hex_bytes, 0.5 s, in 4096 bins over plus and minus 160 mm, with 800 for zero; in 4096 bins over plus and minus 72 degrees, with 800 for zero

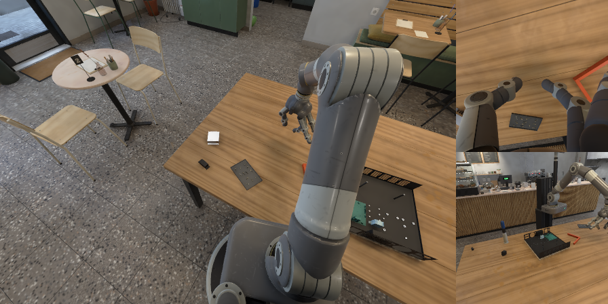R 314 657 601, 1 100 -2, 70 -2 -72, 35, tips 0 -30 176, 30 123 158, 0 28 178, -30 123 158. Base. Head 12 56. Camera 801, 0 83 56, 100 0 0

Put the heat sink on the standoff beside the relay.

6BC6227F68037FC785C4B8008008008008008008008008008008008008018007BE800800
